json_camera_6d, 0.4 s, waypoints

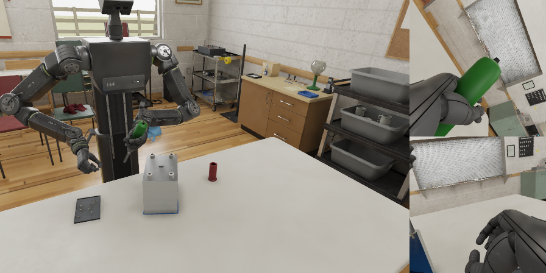R -421 133 1077, 76 63 16, -4 28 -96, 4, tips 15 28 90, 15 52 92, 6 36 62, -8 34 56, -18 33 50. L -276 4 950, -55 20 -81, -75 -56 36, 0, tips 13 -45 102, 17 -65 105, 3 -39 104, -10 -50 102, -23 -52 91. Base. Camera 791, 5 -90 -44
{"right": {"position": [-0.421, 0.133, 1.077], "rotation": [0.653, -0.719, -0.237, -0.037, 0.282, -0.959], "gripper": 0.004, "thumb": [0.015, 0.028, 0.090], "index": [0.015, 0.052, 0.092], "middle": [0.006, 0.036, 0.062], "ring": [-0.008, 0.034, 0.056], "little": [-0.018, 0.033, 0.050]}, "left": {"position": [-0.276, 0.004, 0.950], "rotation": [0.378, -0.806, -0.456, -0.748, -0.556, 0.362], "gripper": 0.000, "thumb": [0.013, -0.045, 0.102], "index": [0.017, -0.065, 0.105], "middle": [0.003, -0.039, 0.104], "ring": [-0.010, -0.050, 0.102], "little": [-0.023, -0.052, 0.091]}, "base": [0.000, 0.000, 0.000]}

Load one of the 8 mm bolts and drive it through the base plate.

{"right": {"position": [-0.433, 0.131, 1.071], "rotation": [0.748, -0.651, 0.126, 0.333, 0.204, -0.921], "gripper": 0.003, "thumb": [0.015, 0.028, 0.090], "index": [0.015, 0.052, 0.092], "middle": [0.005, 0.036, 0.062], "ring": [-0.008, 0.034, 0.055], "little": [-0.017, 0.033, 0.050]}, "left": {"position": [-0.278, -0.072, 1.063], "rotation": [0.121, -0.937, -0.327, -0.697, -0.315, 0.644], "gripper": 0.000, "thumb": [0.013, -0.070, 0.088], "index": [0.017, -0.057, 0.105], "middle": [0.005, -0.025, 0.097], "ring": [-0.010, -0.050, 0.102], "little": [-0.023, -0.052, 0.091]}, "base": [0.000, 0.000, 0.000]}
